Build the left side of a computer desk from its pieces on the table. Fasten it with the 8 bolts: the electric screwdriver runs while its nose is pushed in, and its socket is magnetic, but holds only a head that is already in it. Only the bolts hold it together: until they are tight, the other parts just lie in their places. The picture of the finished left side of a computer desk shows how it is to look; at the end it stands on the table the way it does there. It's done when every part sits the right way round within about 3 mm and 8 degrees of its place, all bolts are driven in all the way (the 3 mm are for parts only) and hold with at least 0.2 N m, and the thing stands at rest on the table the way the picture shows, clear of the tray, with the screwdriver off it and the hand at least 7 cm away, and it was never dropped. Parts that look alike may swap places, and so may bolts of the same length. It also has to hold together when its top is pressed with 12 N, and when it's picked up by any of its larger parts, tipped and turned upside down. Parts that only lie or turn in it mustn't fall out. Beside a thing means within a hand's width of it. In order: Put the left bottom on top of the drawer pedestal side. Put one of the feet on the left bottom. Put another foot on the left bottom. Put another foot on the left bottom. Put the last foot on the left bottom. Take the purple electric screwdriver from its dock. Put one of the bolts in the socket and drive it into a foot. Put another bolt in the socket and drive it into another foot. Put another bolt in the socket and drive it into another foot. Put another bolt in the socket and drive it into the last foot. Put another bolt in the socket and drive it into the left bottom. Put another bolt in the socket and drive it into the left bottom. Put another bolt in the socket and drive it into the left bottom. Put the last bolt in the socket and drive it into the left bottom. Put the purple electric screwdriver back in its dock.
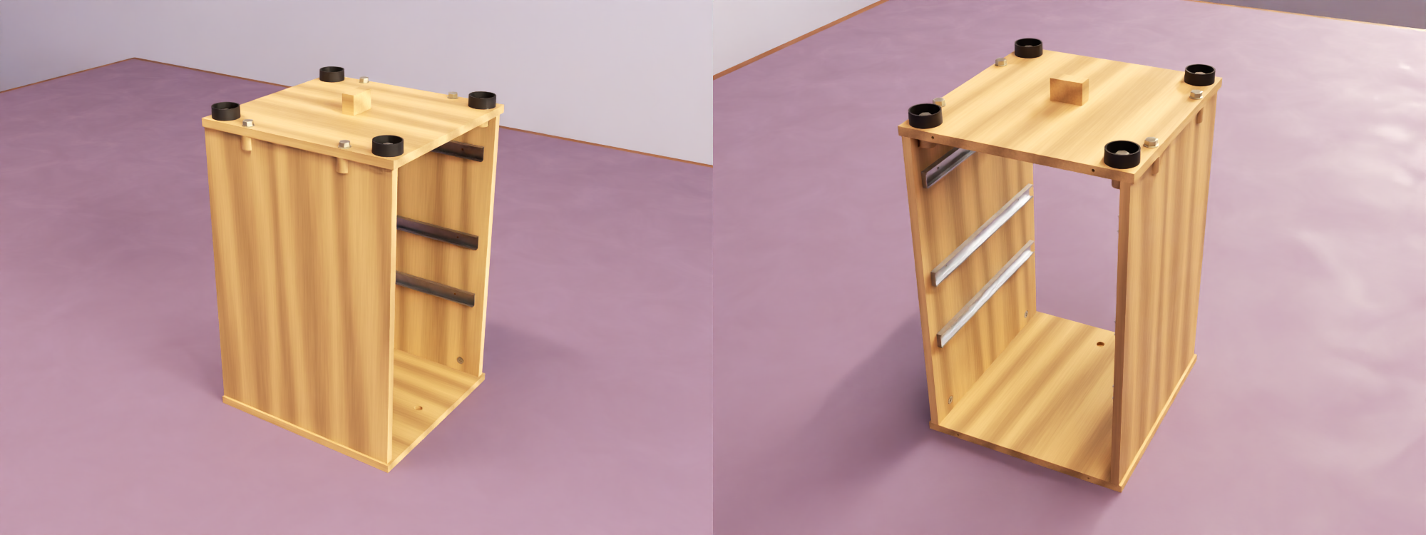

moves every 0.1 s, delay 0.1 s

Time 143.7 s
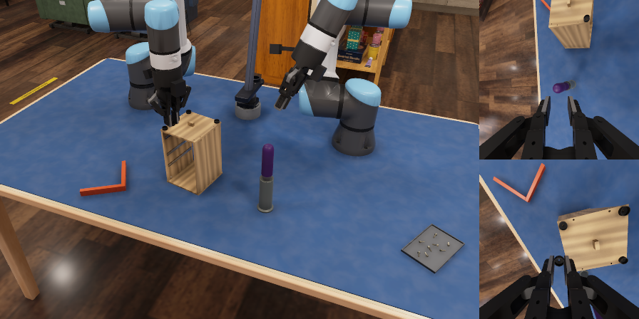C537 R457649497499600500572501569015 L526631487457589484540535585027

R530514492500500499500
R518517495
R508515498
R502510499
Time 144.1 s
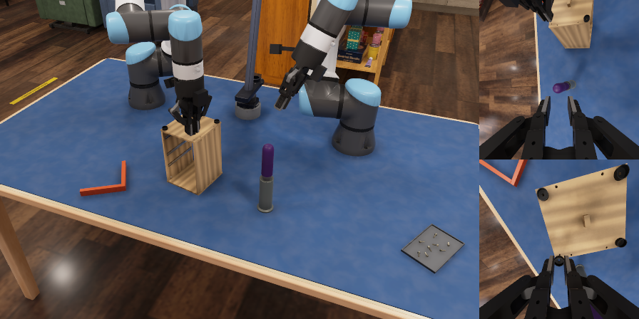C537 R468655494500600500572500569015 L527631487457589484540535585027

R500506500
R500504500
hold
R500502500
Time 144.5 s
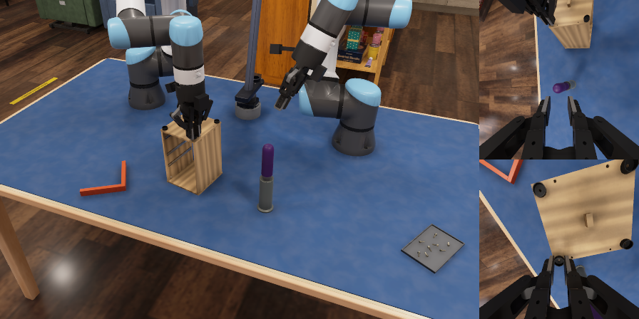C537 R468657494500600500572500569015 L526631487456589484540535585027

hold
hold
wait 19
R499502500
R499503500
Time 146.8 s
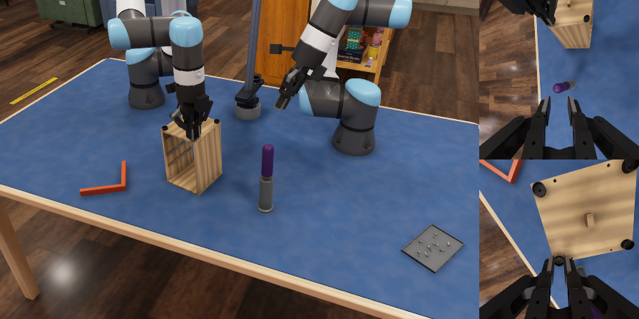C537 R468658494500600500572500569015 L526631487456589484540535585027

hold
R500502501
R500503501
R500502500
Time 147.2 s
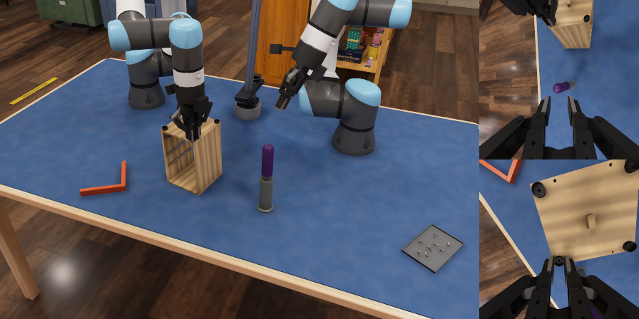C537 R468659495500600500572500569015 L526631487456589484540535585027

hold
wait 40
L505499498
R500500500500500500515 L512498495
R500500500500500500509 L522496491
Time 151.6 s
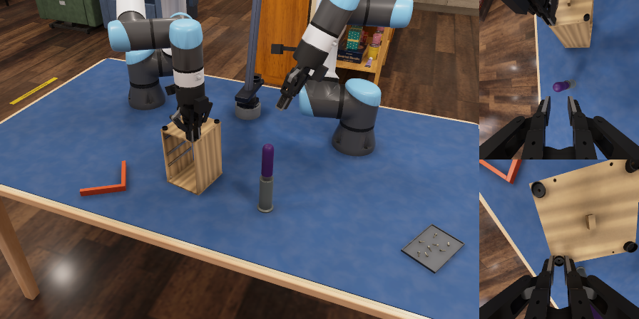C537 R468659494500600500572500569026 L529630486456589484540535585027

L530495487
R500492500500499500500 L537494485
R501484500500498500500 L541493484
R504480499499494500500 L539493485
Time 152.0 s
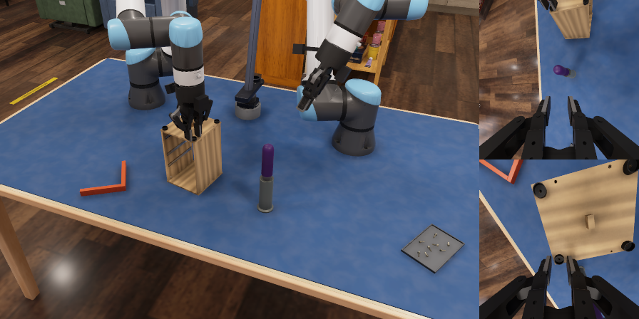C537 R468656494500600500571500570024 L544627480456588483540536584027

R507482498499488499503 L534495486
R509487499498484499500 L525497489
R510494498498482499500 L516498493
R511497498498482500500 L508499497
